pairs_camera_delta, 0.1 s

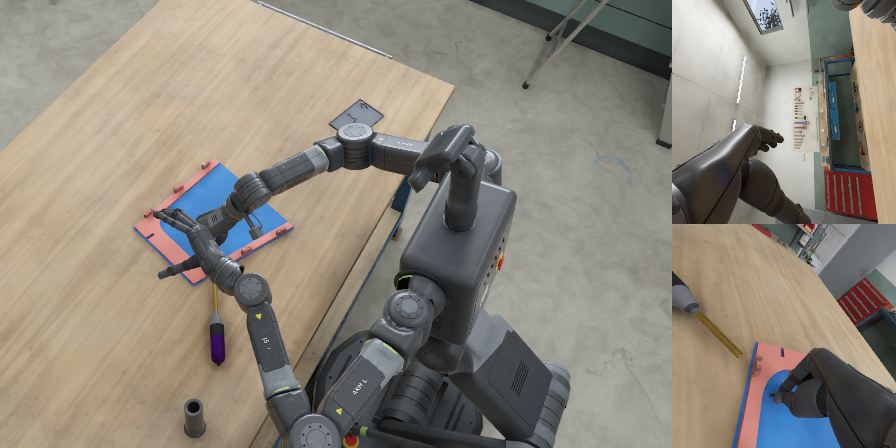R -311 69 1911, -12 59 80, -94 20 -28, 0, tips 11 51 121, 19 40 121, 7 45 63, -10 43 56, -21 42 51. L -348 43 1541, -97 5 23, 2 99 -12, 96, tips 15 12 123, 21 -106 124, 4 -107 125, -13 -107 121, -27 -101 104. Base. Camera 1631, 12 -58 -80

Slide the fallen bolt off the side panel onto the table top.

R: position x=+2 y=+0 z=+0 rotation rx=+0.8 ry=-3.7 rz=-5.3 thumb thumb_x=+5 thumb_y=+2 thumb_z=-1 index index_x=+0 index_y=+1 index_z=+0 middle middle_x=+0 middle_y=+0 middle_z=+0 ring ring_x=+0 ring_y=+0 ring_z=+0 little little_x=+0 little_y=+0 little_z=+0 | L: position x=+0 y=+0 z=+0 thumb thumb_x=+0 thumb_y=-1 thumb_z=+0 index index_x=+0 index_y=+0 index_z=+0 middle middle_x=+1 middle_y=+0 middle_z=+0 ring ring_x=+0 ring_y=+0 ring_z=+0 little little_x=-1 little_y=-3 little_z=-1 | base forward=+0 left=+0 turn_left=+0.0
